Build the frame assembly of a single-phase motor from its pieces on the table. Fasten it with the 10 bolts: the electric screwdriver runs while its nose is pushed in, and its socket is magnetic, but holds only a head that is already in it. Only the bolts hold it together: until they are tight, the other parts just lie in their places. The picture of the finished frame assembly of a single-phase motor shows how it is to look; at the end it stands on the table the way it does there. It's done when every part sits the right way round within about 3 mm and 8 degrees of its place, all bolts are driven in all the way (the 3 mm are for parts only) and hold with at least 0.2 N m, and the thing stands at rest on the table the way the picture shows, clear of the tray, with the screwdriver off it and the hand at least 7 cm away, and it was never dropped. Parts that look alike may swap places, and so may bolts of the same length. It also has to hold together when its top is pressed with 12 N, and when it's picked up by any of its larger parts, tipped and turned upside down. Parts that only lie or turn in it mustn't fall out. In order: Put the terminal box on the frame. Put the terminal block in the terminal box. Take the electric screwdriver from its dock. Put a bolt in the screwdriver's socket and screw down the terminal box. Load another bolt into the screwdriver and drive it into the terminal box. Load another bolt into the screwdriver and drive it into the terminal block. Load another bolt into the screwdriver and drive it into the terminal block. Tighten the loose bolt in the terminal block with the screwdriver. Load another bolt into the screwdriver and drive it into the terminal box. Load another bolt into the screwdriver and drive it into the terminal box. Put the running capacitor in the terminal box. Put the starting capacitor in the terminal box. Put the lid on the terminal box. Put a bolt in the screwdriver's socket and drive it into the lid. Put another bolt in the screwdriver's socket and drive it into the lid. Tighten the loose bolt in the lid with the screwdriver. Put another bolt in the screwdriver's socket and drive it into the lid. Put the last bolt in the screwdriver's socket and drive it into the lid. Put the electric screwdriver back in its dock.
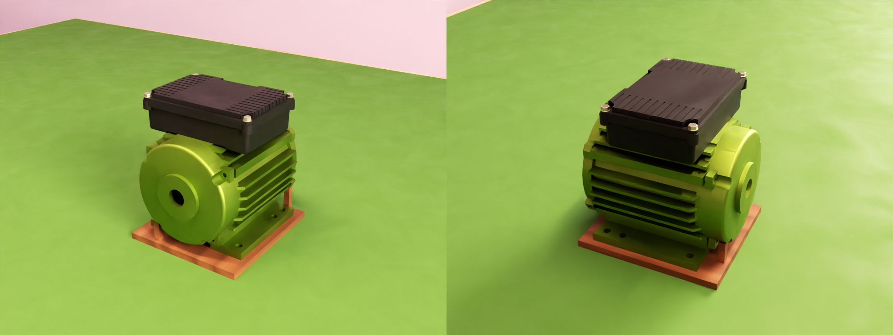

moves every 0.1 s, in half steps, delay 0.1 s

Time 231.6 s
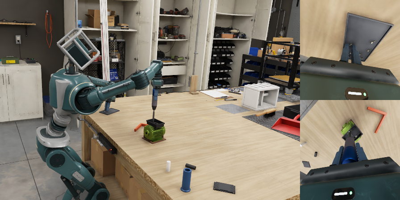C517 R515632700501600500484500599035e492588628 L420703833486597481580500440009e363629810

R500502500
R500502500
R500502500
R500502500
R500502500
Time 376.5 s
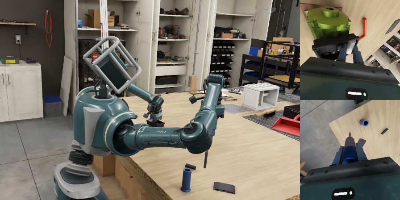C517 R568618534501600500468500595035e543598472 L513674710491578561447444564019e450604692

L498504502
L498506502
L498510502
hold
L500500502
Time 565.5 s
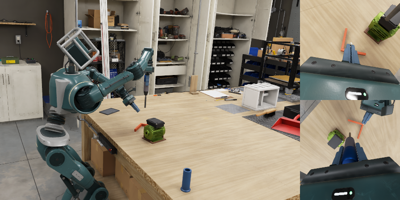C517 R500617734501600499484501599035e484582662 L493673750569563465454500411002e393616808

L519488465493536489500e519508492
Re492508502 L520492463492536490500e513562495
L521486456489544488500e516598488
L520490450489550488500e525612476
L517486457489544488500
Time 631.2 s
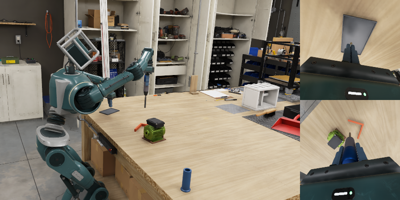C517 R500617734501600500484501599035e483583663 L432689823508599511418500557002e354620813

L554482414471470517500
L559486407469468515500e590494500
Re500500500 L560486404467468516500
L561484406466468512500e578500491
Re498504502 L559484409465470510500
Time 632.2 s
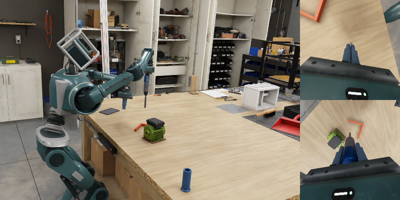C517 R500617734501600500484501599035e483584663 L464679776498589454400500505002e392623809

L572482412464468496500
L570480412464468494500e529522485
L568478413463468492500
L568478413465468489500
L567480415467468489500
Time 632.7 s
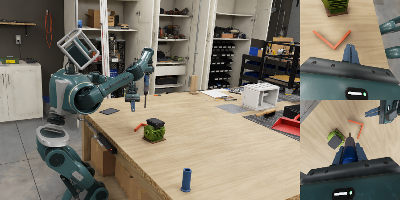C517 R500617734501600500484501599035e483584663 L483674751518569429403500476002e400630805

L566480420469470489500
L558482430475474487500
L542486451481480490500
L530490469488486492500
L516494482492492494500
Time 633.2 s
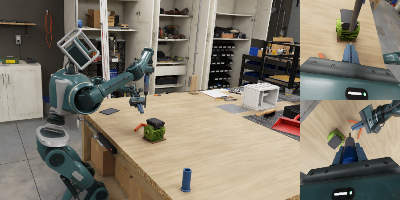C517 R500617734501600500484501599035e483584663 L499668733541548422412499453002e405637800

L510498490
hold
hold
hold
hold
hold
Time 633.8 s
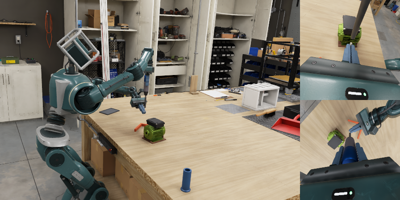C517 R500617734501600500484501599035e483584663 L500668732543546422412500452002e405638800

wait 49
R500508498
R497518497
R499520496
R499516496
R500510498 L500498500
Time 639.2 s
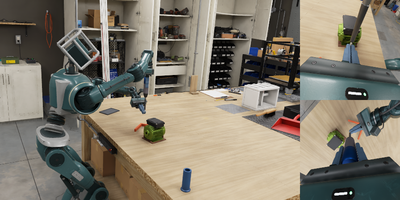C517 R500622733501600500484501599035e485585661 L500668732543546422412500452002e405638800

R498508500500506500500
R498504500500544500500
R500502500500584500500
R500500500500584500500e495486497
R500502500500558500500
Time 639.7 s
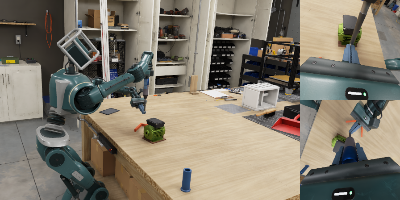C517 R500623733500600499534501594035e485585661 L500668732543546422412500452002e405637800

R500500500500490500500
R500500500500422500500
R500500500500388500500
R498500500500382500500
R500500500500382500500e504510501
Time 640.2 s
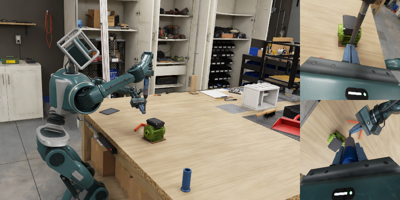C517 R500623733501600500470501595035e486587661 L500668732543546422412500452002e405637800

R500500500500392500500
R500500498500468500500
R500498498500558500500
R500498498500608500500
R500498498498616500500e491482498
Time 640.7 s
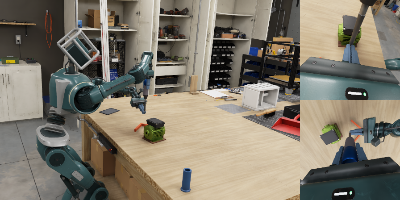C517 R500623733501600500479500598035e486587661 L500668732543546422412500452001e405637800

R500498498498618500500
R500498500500614500500
R498496500500574500500
R498494500500528500500
hold
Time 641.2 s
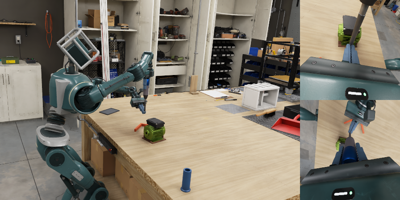C517 R500623733501600499543500590035e485584660 L500668732543546422412500452001e405637800

hold
hold
hold
hold
hold
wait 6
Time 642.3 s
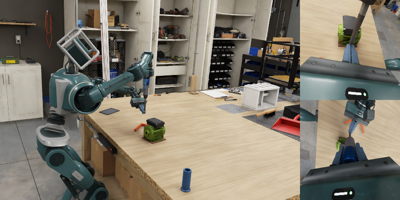C517 R500623733501600499543500590035e484584660 L500668732543546422412500452001e405637800

hold
R500496500
hold
hold
hold
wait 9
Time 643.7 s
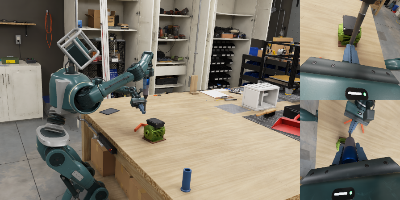C517 R500623733501600499543500590035e484584660 L500668732543546422412500452001e405637800

hold
hold
hold
hold
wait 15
L500502500500498500514
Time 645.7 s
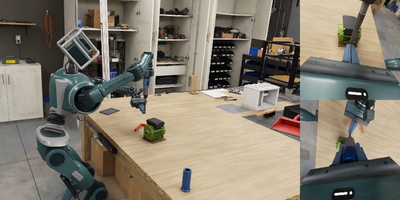C517 R500623733501600499543500590035e484584660 L500668732543546422412500452001e405637800

L500502500500500500508
L498500500500500500500
L500498500
hold
hold
R502492498 L495500507
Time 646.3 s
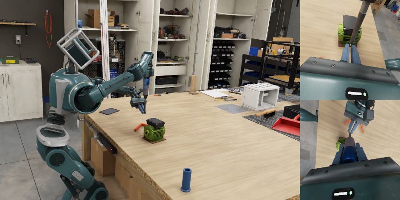C517 R500623733501600499543500590035e484584660 L500668732543546422413500451008e405637800

R503480495 L486500522
R516476482500492500500 L471498537502504502500
R536482461500478500500 L456494551509512504500
R558490440500468500500 L441482558516524507500
R568496429500464500500 L425470558525534511500e478448521
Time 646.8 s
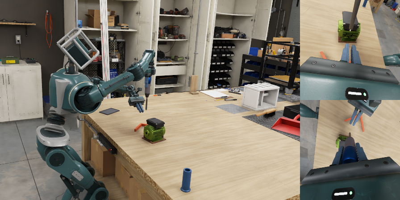C517 R506619727500600499533500594035e486584655 L493668741538550422410501457008e398635804

R573500426500462500500 L415464560531542511500
R572502428500462500500 L411462559533544509500
R572502428500462500500 L413464561534544507500
R569496431500462498500 L416464562534544505500
R557500442500468498500 L418464562533546503500
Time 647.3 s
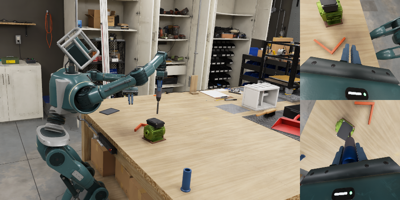C517 R525620708501600500499500600035e490587643 L470659757506573432400501493008e392621809

R540512458500478500500 L418464564534546498500e472454511
R523522476498488500500e503508485 L417464568534544496500
R508526490500494500500 L419464568533544493500e455464510
R502522500500498500500 L418464566533544491500
R500510500 L418458566532544489500
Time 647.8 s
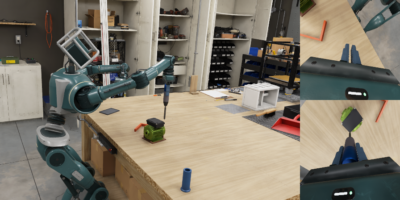C517 R533625700501600500484500599035e492591640 L446649777487592462407501536008e381611812

R500504500 L418458564532544487500
R500502500 L420460565529544483500
L428462563527542482500
R498498500 L435464558525538482500
L449470544519532485500e436496498
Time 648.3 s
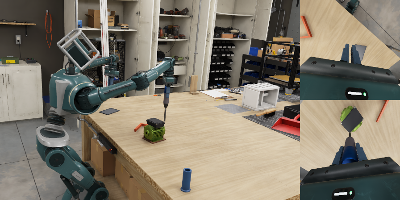C517 R533626700501600500484500599035e492591640 L426639794493599492427501569008e361609813

L462478533514524489500
L478484521508514492500
L487492513503508497500
L493496506502504500500
hold
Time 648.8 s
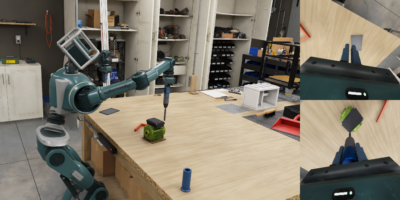C517 R533627700501600500484500599035e492591639 L420635799499600499437500578008e353609813

hold
hold
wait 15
R498500500
R498504500
R498506500
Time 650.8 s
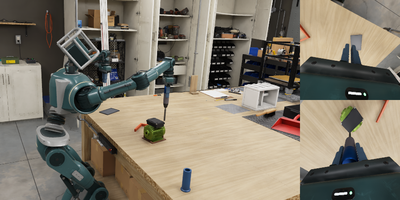C517 R533627700501600500484500599035e492591639 L420635799499600499437500578008e353609813

R500506500
R500498500
hold
hold
hold
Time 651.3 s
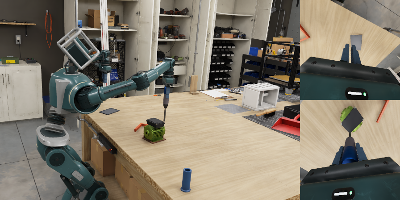C517 R533628700501600500484501599035e492591639 L420635799499600499437500578008e353609813

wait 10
R498496500
R498494500
hold
R498496498
R498500498
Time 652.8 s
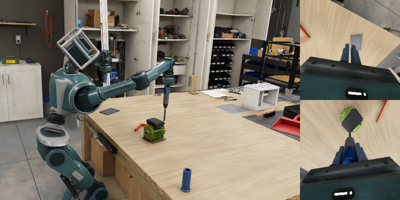C517 R532627700501600500484500599035e492591639 L420635799499600499437500578008e353609813

R500502498
R500504498
hold
R500498500
hold
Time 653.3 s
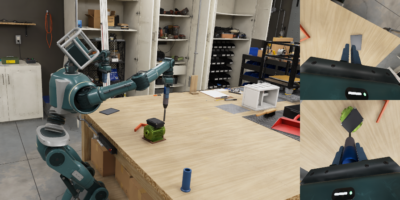C517 R532627700501600500484500599035e492591638 L420635799499600500437500578008e353609813

hold
hold
R498496500
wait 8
R500496500
hold
R502496500
hold
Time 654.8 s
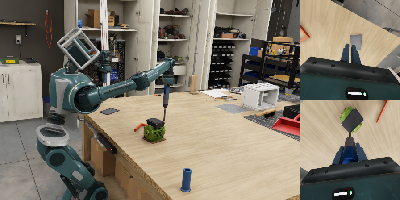C517 R533627700501600500484500599035e492591639 L420635799499600499437500578008e353609813

R502500500
R500502500
R500502500
R498500500
hold
